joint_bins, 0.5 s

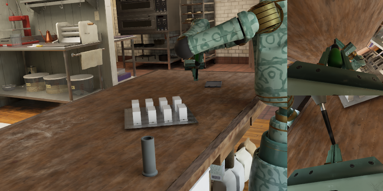R joints 70 30 -68 54 144 -109 112, 528 -174 81, -35 60 -72, 87 50 0, 1. L joints 78 18 -74 109 82 -85 -8, 472 -75 215, 30 -51 -81, 78 -36 51, 34. Torso joints 300. Base. Camera -202 1546 476, 52 -82 -25, -85 -52 -7

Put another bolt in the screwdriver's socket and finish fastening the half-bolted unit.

128 128 128 128 128 128 128 0 130 130 128 132 131 125 132 2 128 128 128 128
